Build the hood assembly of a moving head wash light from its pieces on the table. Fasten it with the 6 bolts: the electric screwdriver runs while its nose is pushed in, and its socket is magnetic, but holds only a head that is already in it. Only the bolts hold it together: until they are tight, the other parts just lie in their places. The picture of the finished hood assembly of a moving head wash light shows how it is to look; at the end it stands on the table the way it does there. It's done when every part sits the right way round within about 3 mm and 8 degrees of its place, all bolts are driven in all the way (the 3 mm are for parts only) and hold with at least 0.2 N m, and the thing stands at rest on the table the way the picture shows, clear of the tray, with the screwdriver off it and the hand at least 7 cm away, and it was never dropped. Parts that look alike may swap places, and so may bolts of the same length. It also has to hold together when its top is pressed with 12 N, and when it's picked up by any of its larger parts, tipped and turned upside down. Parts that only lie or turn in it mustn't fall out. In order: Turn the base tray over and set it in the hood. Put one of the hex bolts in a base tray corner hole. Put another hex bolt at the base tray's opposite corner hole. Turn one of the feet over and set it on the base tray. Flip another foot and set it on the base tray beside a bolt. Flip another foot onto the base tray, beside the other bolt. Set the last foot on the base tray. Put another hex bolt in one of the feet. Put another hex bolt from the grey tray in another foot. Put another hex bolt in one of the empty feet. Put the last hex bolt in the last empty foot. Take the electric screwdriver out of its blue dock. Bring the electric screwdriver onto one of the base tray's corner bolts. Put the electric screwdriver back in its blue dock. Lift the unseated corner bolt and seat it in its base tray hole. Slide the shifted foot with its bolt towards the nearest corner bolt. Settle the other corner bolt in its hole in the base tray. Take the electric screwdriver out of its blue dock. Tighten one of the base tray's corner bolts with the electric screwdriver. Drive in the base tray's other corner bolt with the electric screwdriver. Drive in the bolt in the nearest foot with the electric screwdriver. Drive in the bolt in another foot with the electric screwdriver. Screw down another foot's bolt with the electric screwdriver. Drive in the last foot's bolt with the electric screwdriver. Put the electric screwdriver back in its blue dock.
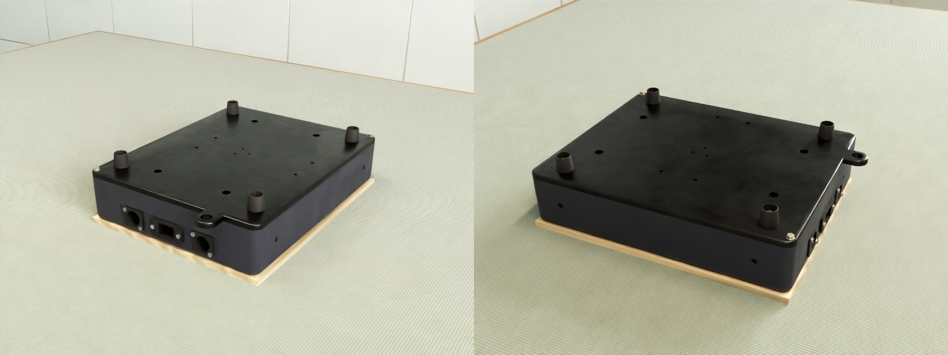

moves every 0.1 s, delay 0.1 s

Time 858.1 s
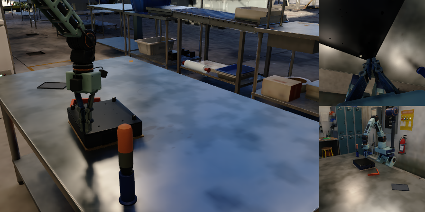C522 R440609474497599489593499463004e407479430

hold
hold
hold
hold
hold
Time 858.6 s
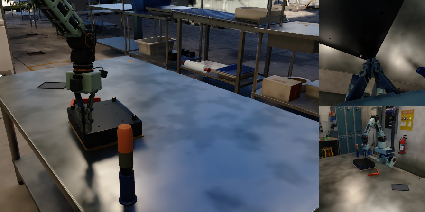C522 R440609474497599489593499463004e407479430

hold
hold
hold
hold
hold
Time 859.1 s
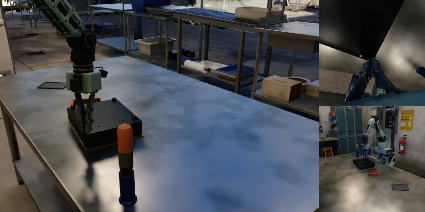C522 R440609474497599489593499463004e407479430

hold
hold
hold
R500501499
hold
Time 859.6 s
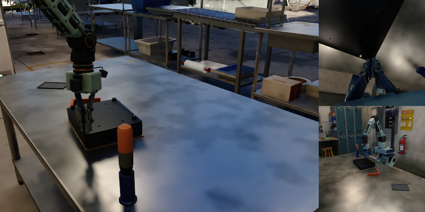C522 R440609474497599489593499463004e407479430

R500501500
R500502500
hold
R500500500
hold
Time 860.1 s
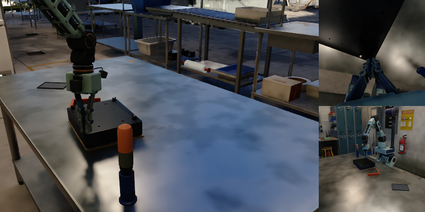C522 R440610474497599489593499463004e407479430

hold
hold
hold
hold
hold
